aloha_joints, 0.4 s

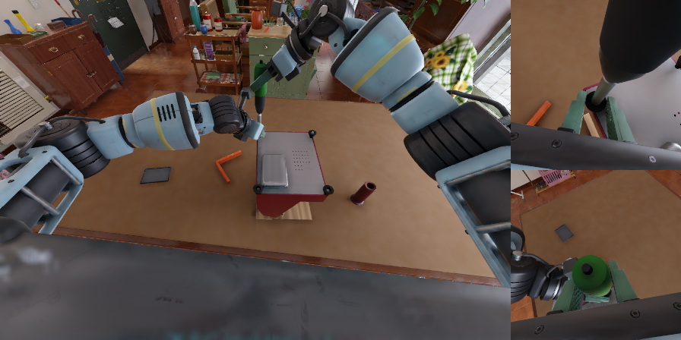R joints 105 9 -61 60 -88 71 -28, 637 52 377, 17 69 -70, 97 -26 -1, 37. L joints 97 29 -86 94 50 -54 44, 628 49 209, 60 -35 -72, -50 -86 0, 28. Torso joints 458. Base. Camera 155 8 606, 60 6 -79, 11 -99 0
[1.700, 0.503, -1.495, 1.636, 0.864, -0.943, 0.772, 0.26, 1.833, 0.161, -1.063, 1.048, -1.528, 1.242, -0.497, 0.34, 0.458, 0.000, 0.000, 0.000]

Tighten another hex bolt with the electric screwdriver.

[1.703, 0.503, -1.494, 1.635, 0.870, -0.944, 0.769, 0.23, 1.822, 0.161, -1.069, 1.049, -1.535, 1.234, -0.501, 0.25, 0.457, 0.000, 0.000, 0.000]
